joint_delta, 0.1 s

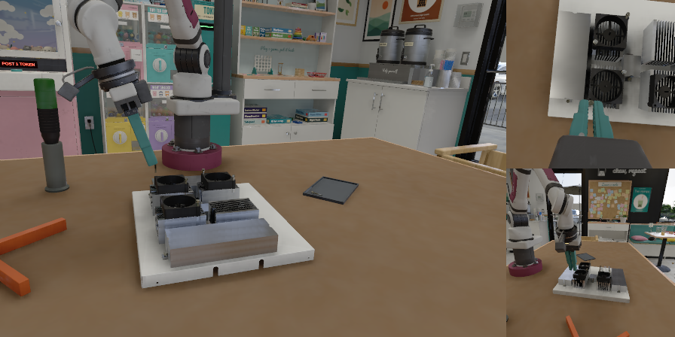R joints 39 32 106 2 64 -154, 313 -170 113, 3 32 -95, 100 -10 0, 6. Camera 949 -277 298, -85 43 -30, 43 90 5

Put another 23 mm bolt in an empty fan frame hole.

R500501502502497500494
